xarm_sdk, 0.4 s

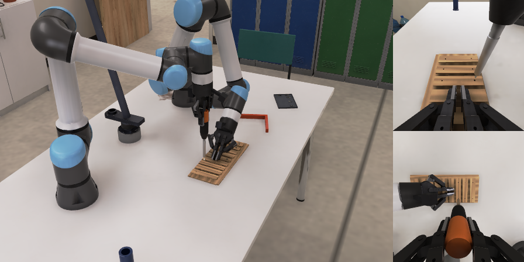R 392 -49 223, 2 0 -100, -2 -100 0, 33. L 428 -7 40, -2 -76 -64, -100 2 0, 8. Camera 1014 -1300 1013, -40 76 -52, 89 45 -2
right.set_servo_cartesian([391.7, -49.0, 223.2, -179.9, -1.4, -1.1])
right.set_gripper_position(324)
left.set_servo_cartesian([428.1, -6.8, 40.2, 179.9, -49.9, -91.1])
left.set_gripper_position(80)

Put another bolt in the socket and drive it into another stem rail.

right.set_servo_cartesian([390.7, -48.7, 216.1, -179.9, -1.4, -1.1])
right.set_gripper_position(146)
left.set_servo_cartesian([427.7, -7.8, 34.6, 179.6, -49.4, -90.8])
left.set_gripper_position(89)
